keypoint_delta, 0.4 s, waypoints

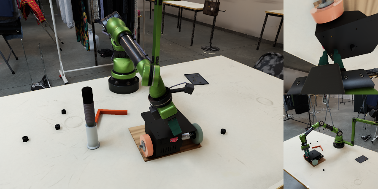R 117 445 577, 41 91 11, -23 -1 97, 20. Camera 557, 1 49 87, 100 -2 0

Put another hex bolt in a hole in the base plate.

R500500500501500496499500504
